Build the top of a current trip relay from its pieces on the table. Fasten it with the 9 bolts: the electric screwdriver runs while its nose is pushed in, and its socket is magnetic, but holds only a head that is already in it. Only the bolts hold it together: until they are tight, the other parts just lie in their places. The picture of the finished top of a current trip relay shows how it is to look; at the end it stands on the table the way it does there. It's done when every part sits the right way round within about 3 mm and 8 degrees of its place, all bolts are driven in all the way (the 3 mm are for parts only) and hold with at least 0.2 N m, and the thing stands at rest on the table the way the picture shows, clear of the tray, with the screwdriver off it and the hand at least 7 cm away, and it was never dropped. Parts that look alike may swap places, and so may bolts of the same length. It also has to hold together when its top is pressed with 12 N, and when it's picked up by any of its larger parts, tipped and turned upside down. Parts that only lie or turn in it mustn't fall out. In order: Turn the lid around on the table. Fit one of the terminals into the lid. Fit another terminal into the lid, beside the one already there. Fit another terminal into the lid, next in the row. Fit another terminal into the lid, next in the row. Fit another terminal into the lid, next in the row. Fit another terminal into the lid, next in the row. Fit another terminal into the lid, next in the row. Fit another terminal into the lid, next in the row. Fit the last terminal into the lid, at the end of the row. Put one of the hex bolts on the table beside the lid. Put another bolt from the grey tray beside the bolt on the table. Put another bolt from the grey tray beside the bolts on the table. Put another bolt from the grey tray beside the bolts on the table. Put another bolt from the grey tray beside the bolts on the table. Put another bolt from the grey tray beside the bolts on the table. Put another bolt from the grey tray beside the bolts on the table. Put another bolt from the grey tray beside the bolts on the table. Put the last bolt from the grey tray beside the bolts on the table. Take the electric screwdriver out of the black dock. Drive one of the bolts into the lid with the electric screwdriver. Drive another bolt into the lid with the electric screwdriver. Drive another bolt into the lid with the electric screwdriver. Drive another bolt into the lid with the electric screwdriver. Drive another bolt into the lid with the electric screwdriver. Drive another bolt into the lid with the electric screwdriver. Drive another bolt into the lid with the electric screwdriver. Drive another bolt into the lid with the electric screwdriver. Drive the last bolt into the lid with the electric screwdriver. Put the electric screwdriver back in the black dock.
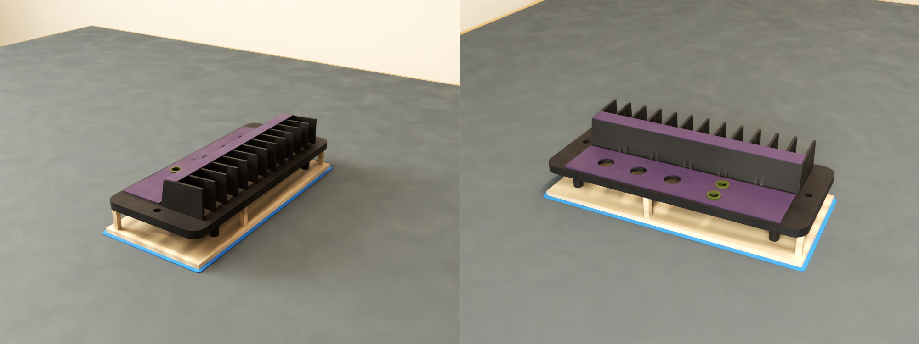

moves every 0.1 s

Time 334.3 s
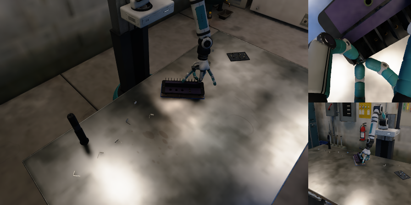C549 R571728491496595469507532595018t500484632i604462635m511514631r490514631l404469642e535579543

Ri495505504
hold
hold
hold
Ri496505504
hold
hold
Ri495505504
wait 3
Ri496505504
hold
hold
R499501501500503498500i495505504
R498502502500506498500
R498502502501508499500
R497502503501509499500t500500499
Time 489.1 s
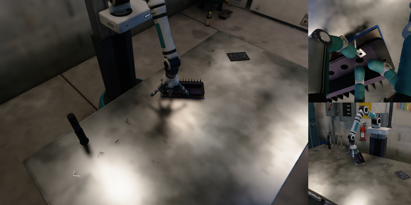C549 R521729471498599514493486599025t500480629i606466635m512517630r487517630l392465633e489584511

R499510503500496500500i495501504r503496498l506502505
R499506502t500495504i506498495m503504503r498504503l494498495
R499504501t500494505i507498494
R499502501i506498495l492498493
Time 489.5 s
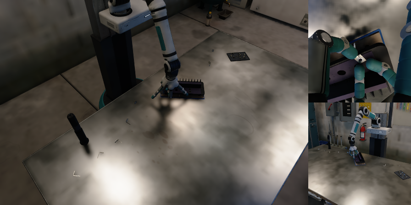C549 R521732471497599514489486598022t500481630i604466637m511516630r489515630l392465634e490586510

R499501501i504499497r498503502
Ri504499497l499500499
R499501502499499500500t500501500i507498494m501501501r498502502
Rt500504500m499498501r501499502
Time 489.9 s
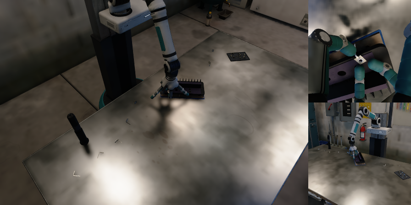C549 R521732471498599514489486598028t500477633i609465633m513518632r488517631l389464631e490587510

Rt500505500m498497501r502498501
Rt500505500r502497501
R499501501t500505500m497497501r503497501
Rt500503500m498497501
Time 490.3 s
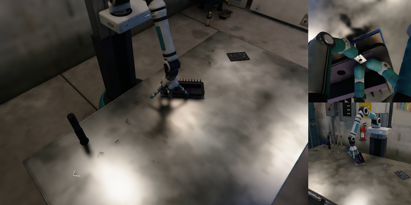C549 R521732471498599513488486598020t500483633i612464630m511515632r489514632l389464631e490586510

Rt500499500m498497501r499501501
Rt500503498m499498499r501499499l499500499
Rt500503497i498501502l501500501
Rt500505498i497501503r502498499l502501502
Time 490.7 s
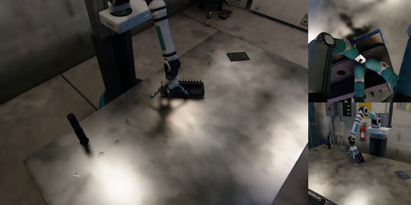C549 R521732471497599513488487598018t500484633i612464630m510514632r490513632l389464631e490586511

Rt500504498i496501504m499498499l503501502
R499501501502500500500l502501502
R499501501504500500500
R499502501505500501500l504501503
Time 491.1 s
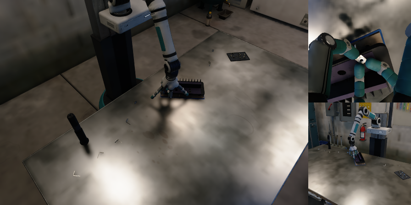C549 R521732471497599516488484598017t500485632i608465633m511515632r490513631l391464633e490587510

R499502501506500501500i499501501l502501501
R499502501505500501500
Rl502501502
R498501501i499500501l503502503
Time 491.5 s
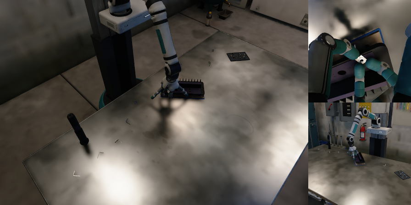C549 R521732471496598522489478597017t500485632i608465634m511515632r490513632l394465634e490590508

R498500501t500503498
Ri499500501m498497498l501501501
R499499501t500504497r502497498l501501501
Rt500505497i498501501m497496498l502501501
